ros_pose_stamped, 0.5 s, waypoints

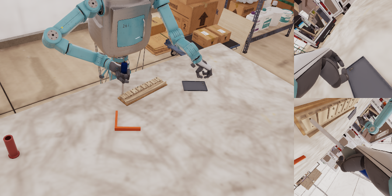R 521 -274 166, 94 -34 -2, 33 94 -4, 0, tips 36 63 103, 20 35 71, 5 34 71. L 605 242 43, 0 0 -100, -47 -88 0, 0, tips 18 -36 106, 18 -59 108, 6 -43 74. Base. Camera 1548 -922 1060, -61 47 -64, 57 82 6
right_pose: {position: {x: 0.5205, y: -0.2742, z: 0.1662}, orientation: {x: 0.108, y: 0.704, z: -0.132, w: 0.689}}
right_gripper: {position: 0.0000}
right_thumb: {thumb_x: 0.0359, thumb_y: 0.0627, thumb_z: 0.1031}
right_index: {index_x: 0.0197, index_y: 0.0351, index_z: 0.0712}
right_middle: {middle_x: 0.0053, middle_y: 0.0338, middle_z: 0.0705}
left_pose: {position: {x: 0.6049, y: 0.2424, z: 0.0434}, orientation: {x: 0.970, y: -0.243, z: -0.001, w: 0.001}}
left_gripper: {position: 0.0004}
left_thumb: {thumb_x: 0.0175, thumb_y: -0.0355, thumb_z: 0.1062}
left_index: {index_x: 0.0185, index_y: -0.0586, index_z: 0.1078}
left_middle: {middle_x: 0.0064, middle_y: -0.0432, middle_z: 0.0741}
base: {forward: 0.0000, left: 0.0000, turn_left: 0.000}

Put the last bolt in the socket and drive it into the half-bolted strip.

right_pose: {position: {x: 0.5328, y: -0.2412, z: 0.1633}, orientation: {x: 0.014, y: 0.714, z: -0.225, w: 0.663}}
right_thumb: {thumb_x: 0.0345, thumb_y: 0.0656, thumb_z: 0.1020}
right_index: {index_x: 0.0218, index_y: 0.0461, index_z: 0.0553}
right_middle: {middle_x: 0.0063, middle_y: 0.0438, middle_z: 0.0575}
left_pose: {position: {x: 0.6050, y: 0.2425, z: 0.0432}, orientation: {x: 0.970, y: -0.243, z: -0.001, w: 0.001}}
left_gripper: {position: 0.0003}
left_thumb: {thumb_x: 0.0180, thumb_y: -0.0358, thumb_z: 0.1062}
left_index: {index_x: 0.0184, index_y: -0.0585, index_z: 0.1078}
left_middle: {middle_x: 0.0064, middle_y: -0.0433, middle_z: 0.0739}
